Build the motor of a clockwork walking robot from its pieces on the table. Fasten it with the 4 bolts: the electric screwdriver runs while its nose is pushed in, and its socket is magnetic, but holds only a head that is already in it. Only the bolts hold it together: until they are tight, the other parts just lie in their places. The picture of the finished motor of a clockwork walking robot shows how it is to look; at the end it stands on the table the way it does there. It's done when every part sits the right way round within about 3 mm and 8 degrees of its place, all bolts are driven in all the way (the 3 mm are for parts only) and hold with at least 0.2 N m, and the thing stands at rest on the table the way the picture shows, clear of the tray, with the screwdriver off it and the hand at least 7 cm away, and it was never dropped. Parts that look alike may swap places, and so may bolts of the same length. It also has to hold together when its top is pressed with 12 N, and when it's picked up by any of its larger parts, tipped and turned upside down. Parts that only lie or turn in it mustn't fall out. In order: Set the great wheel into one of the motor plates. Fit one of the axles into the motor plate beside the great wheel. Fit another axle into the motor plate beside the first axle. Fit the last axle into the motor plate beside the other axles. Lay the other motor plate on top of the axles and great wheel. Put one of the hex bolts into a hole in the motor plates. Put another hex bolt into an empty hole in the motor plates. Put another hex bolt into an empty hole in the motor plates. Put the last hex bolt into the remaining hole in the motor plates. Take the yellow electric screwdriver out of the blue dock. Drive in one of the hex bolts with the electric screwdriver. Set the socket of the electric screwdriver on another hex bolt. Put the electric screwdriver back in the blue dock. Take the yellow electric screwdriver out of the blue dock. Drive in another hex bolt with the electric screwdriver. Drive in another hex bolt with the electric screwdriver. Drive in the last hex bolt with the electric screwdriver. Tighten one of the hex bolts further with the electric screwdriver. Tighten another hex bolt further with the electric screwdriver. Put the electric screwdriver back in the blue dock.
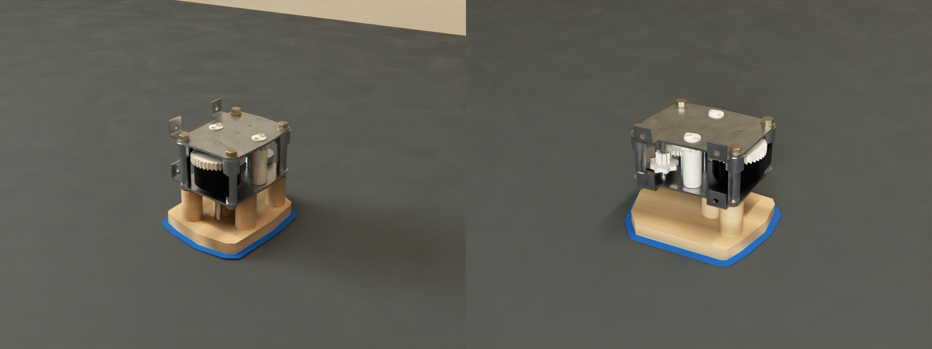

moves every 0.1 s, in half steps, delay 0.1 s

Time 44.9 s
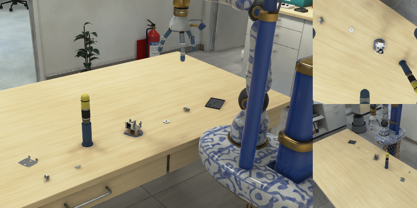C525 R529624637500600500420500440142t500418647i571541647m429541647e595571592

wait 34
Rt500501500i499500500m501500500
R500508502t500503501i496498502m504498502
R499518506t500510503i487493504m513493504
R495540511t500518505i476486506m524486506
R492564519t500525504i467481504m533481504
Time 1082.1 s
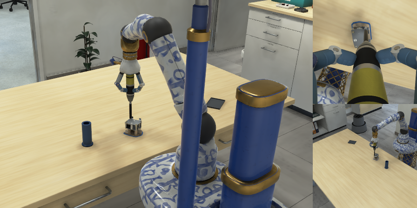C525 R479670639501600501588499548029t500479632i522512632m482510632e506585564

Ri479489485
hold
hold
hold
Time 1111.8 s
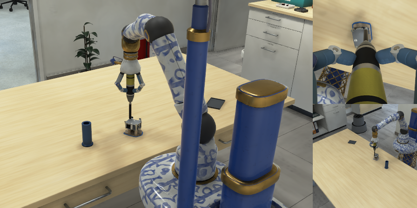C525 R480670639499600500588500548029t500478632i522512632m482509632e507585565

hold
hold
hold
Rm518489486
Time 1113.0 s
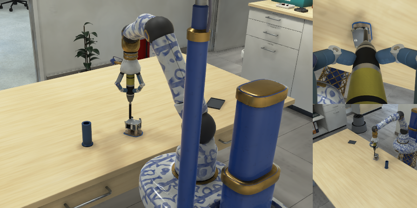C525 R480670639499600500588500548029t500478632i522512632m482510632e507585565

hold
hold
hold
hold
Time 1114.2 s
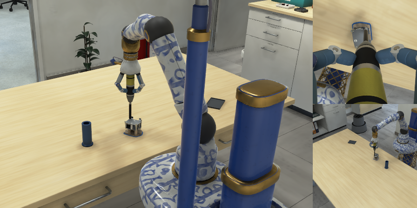C525 R480671639499600501588500548029t500478632i522512632m482510632e507585565

R500506500
R500506500
hold
R500506500
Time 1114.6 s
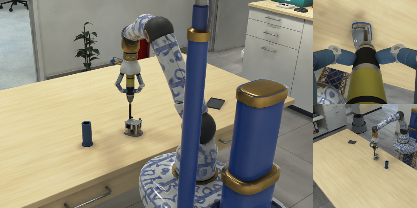C525 R480671639499600501588500548029t500478632i522512632m482510632e507585565

hold
hold
hold
hold
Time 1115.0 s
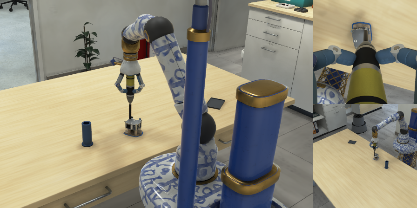C525 R480671639499600501588500548029t500478632i522512632m482510632e507585565

R500502500
R500498500
R500496500
R500496500
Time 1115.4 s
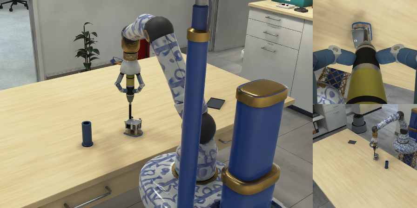C525 R480671639499600500588500548029t500478632i522512632m482510632e507585565

hold
hold
hold
hold
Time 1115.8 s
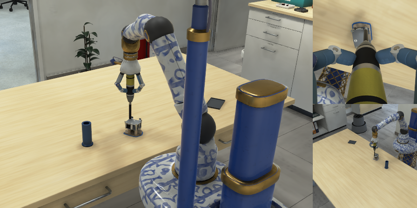C525 R480671639499600500588500548029t500478632i522512632m482509632e507585565

hold
hold
hold
hold
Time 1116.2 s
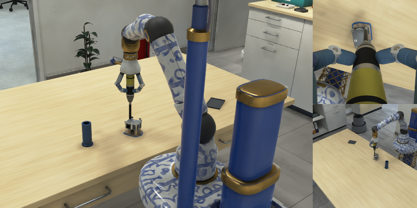C525 R480671639499600500588500548029t500478632i522512632m482509632e507585565

hold
hold
Ri481487486
hold
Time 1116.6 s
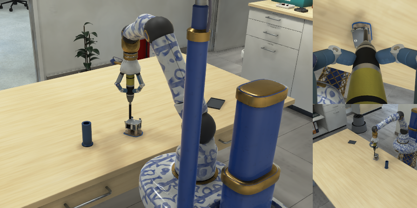C525 R480671639499600500588500548029t500478632i522512632m482509632e507585565

hold
hold
hold
hold
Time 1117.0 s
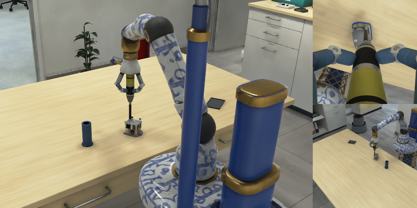C525 R480671639499600500588500548029t500478632i522511632m482509632e507585565

hold
hold
hold
hold
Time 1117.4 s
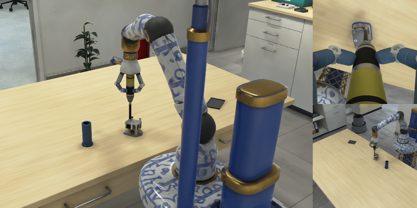C525 R480671639499600500588500548029t500478632i522511632m482509632e507585565

hold
hold
hold
hold
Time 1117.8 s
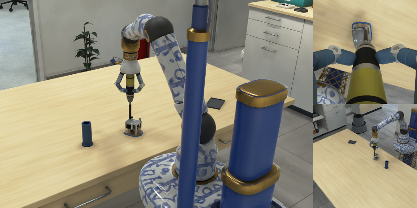C525 R480671639499600500588500548029t500478632i522511632m482509632e507585565

hold
hold
hold
hold
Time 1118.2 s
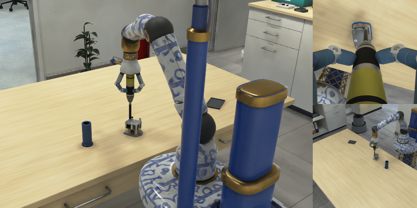C525 R480671639499600500588500548029t500478632i522511632m482509632e507585565

hold
R500502500
R500508500
R500514498t500516489m518489487
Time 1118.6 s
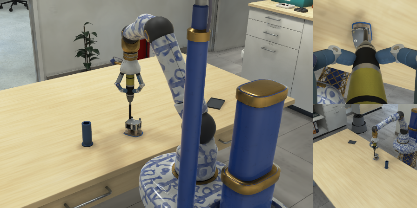C525 R479671639499600500588500548029t500478632i522511632m482509632e507585565

hold
R500508500
hold
R500512500
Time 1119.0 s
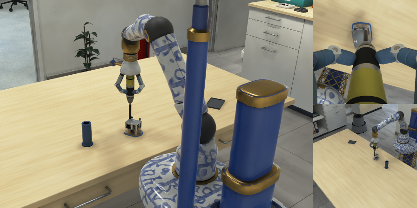C525 R480672639499600501588500548029t500478632i522511632m482510632e507585565

R500518500
R500524500t500515489
Rt500515491i480489486m520489485
hold
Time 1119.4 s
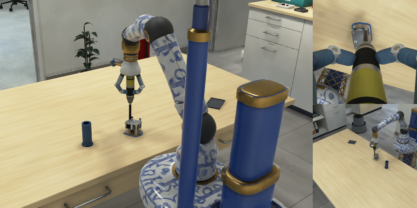C525 R480672639499600501588500548029t500478631i522511631m482509631e506585565

hold
hold
hold
hold
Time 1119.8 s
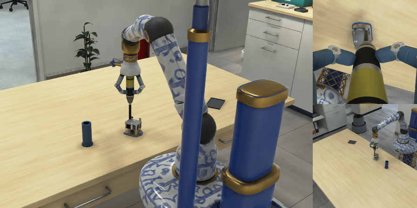C525 R480672638499600501588500548029t500478631i524510631m484512631e506585565

hold
hold
R502522500
hold
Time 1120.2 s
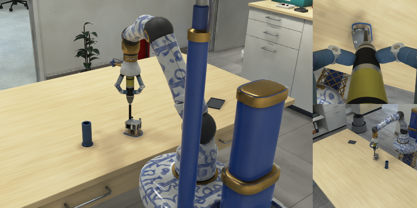C525 R480672639499600501588500548029t500478631i523510631m483511631e506585565

hold
hold
hold
hold
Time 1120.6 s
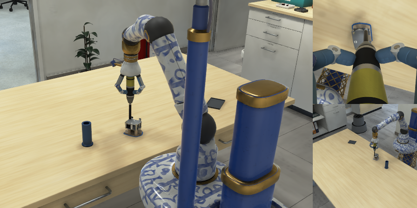C525 R480672638499600501588501548029t500478631i523510631m483511631e507585565

hold
hold
hold
hold
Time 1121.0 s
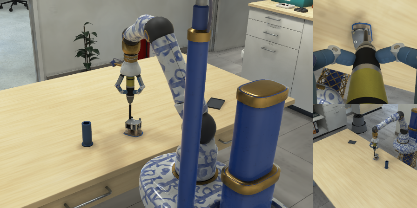C525 R480672638499600501588501548029t500478631i523510631m483511631e507585565

hold
hold
hold
hold
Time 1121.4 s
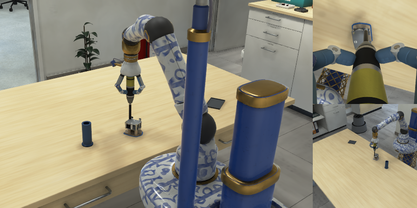C525 R480672638499600501588501548029t500478631i523510631m483511631e507585565

hold
hold
hold
hold
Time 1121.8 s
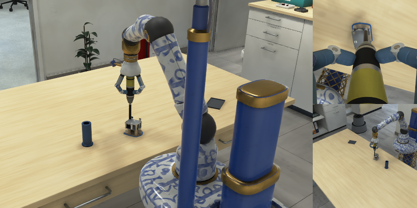C525 R480672638499600501588501548029t500478631i523510631m483511631e507585565

hold
hold
hold
hold
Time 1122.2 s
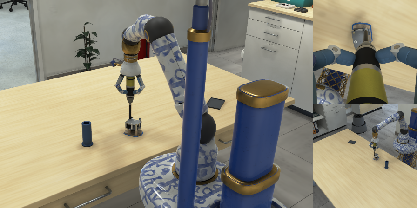C525 R480672638499600501588501548029t500478631i523510631m483511631e507585565

hold
hold
hold
Rm519488486
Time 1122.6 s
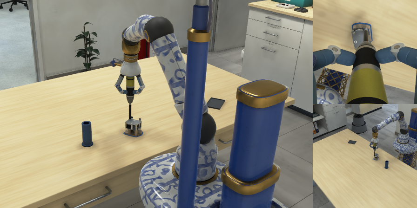C525 R480672638499600501588501548029t500478631i523510631m483511631e507585565

hold
hold
hold
R502514500
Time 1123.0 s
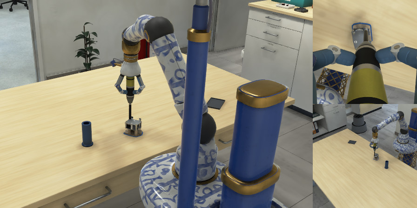C525 R480672638499600501588501548029t500478631i523510631m483511631e507585565

R502504500
R502498500498500500500
R502496500
R503498497504500499500
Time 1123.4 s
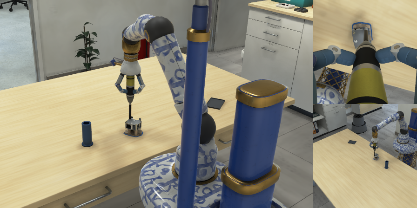C525 R480671639499600500588501548029t500478632i523510631m483511631e507585565

R503500488510500500500m519488485
R505502479516500501500
R506504475520500502500
R504504472522500503500
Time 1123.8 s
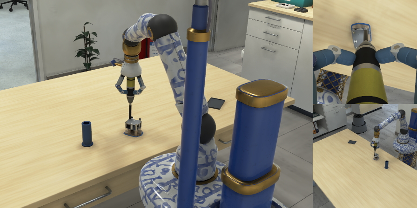C525 R480671636497600509588498548029t500478632i523510631m483511631e510582560

R504506472522502501500
R504506472522502501500
R504506474520500500500
R505508477518500500500
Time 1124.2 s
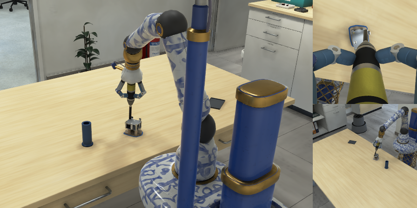C525 R481672630495596526588492546029t500478632i523511631m483511631e516576550

R504508480516500501500
R504506482514500501500m519489485
R503506486512500501500
R501504488508500500500
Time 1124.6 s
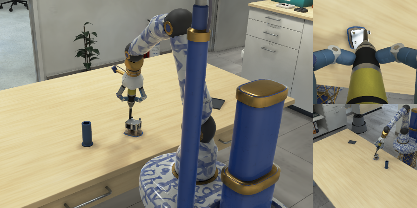C525 R482673626494592538588488546029t500478632i523511631m483510631e522574545

R502502492504500499500
R501500496502500498500t500515490
R500498498
hold
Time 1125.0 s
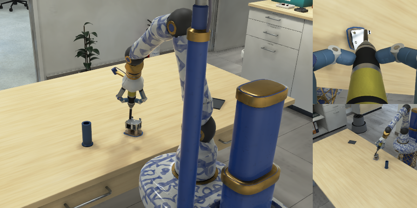C525 R482674625493591541588486545029t500478632i523511631m483511632e524573543

hold
hold
hold
hold
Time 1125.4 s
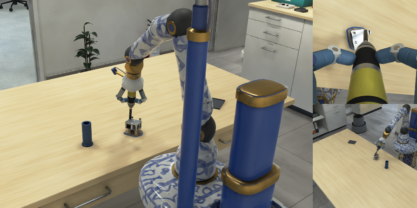C525 R482674625493591541588486545029t500478632i523511631m483510632e524573543

hold
hold
Ri480489486
hold
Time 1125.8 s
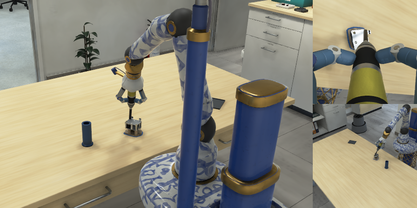C525 R482674625493591541588486545029t500478632i523511631m483510632e524573543

hold
hold
hold
hold
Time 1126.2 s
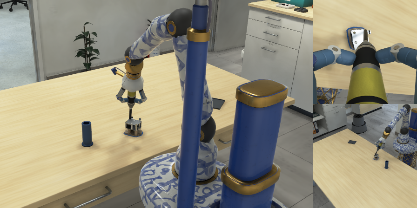C525 R482674625493591541588486545029t500478632i523511631m483510632e524573543

hold
Rm520490485
hold
hold
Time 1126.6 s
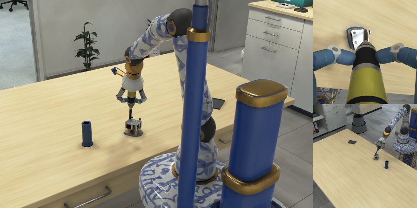C525 R482674625494591541588486545029t500478632i523511631m483511632e524573543

hold
hold
hold
hold
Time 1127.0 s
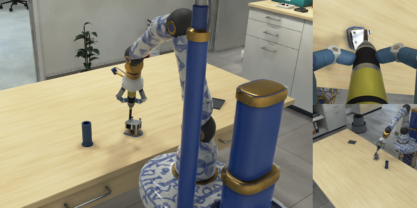C525 R482674625494591541588486545029t500478632i523511631m483511632e524573543

hold
hold
hold
hold
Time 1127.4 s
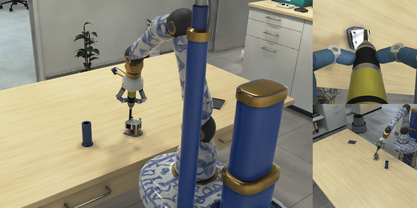C525 R482674625494591541588486545029t500478632i523511631m483511632e524573543

Ri480489486
hold
hold
R500496500
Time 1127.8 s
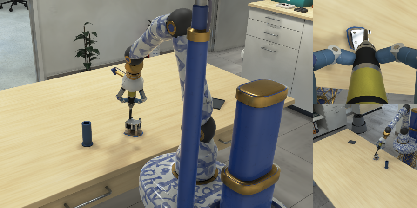C525 R482674625494591541588486545029t500478632i523510631m483511632e524573543

R500490500
R500484500498502498500
R498478508490502498500
R494478517482500498500
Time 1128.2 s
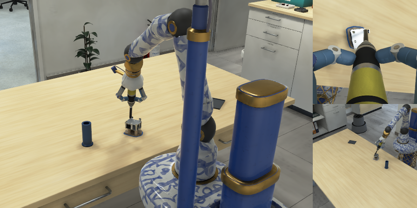C525 R482672625495592540588486545029t500478632i523510632m483511632e525573543

R489480530470500495500
R484482537461500493500
R481488539458500495500
R486494534464500496500
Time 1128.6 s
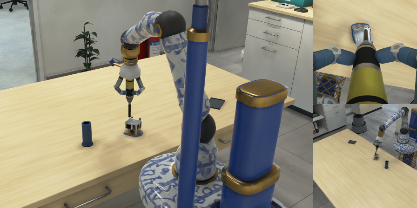C525 R479668631498599517588493547029t500478632i523510631m483511632e515576550

R493496523476500499500
R495498513485500501500
R499498506494500501500
R500498502
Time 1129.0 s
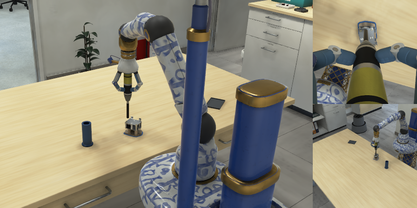C525 R477668635499600500588500548029t500478632i523510631m483511632e507583562

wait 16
Rm519489485
hold
hold
hold
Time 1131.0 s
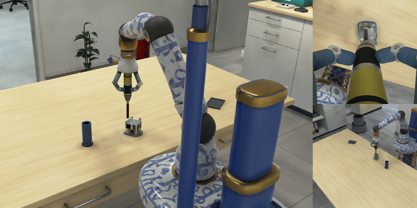C525 R477668635500600500588500548029t500478632i523510632m483511632e507584562

hold
Ri480489487
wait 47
Rm518488485
hold
hold
Rm519489485
hold
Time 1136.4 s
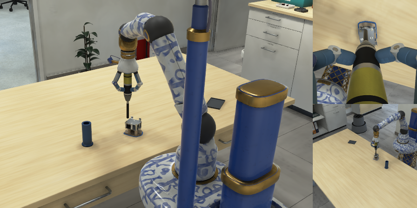C525 R477668635500600500588500548029t500478632i523510632m483511632e507584562

hold
hold
hold
Rt500515489
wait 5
Ri481488487
hold
hold
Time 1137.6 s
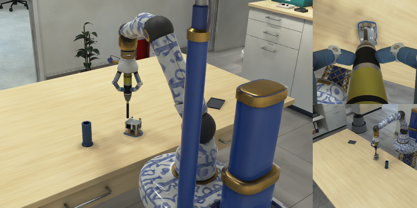C525 R477668635500600500588500548029t500478632i523510632m483511632e507584562

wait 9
Ri480489487
Rm518488485
hold
hold
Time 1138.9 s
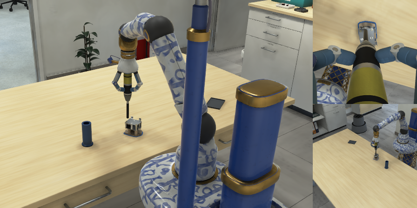C525 R477668635500600500588500548029t500478632i523510632m483511632e507584562

hold
hold
hold
hold
hold
hold
hold
hold
hold
hold
Ri481488487
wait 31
R504498501499500504500
R508498502497500505500t500516489
R515496505495500511500
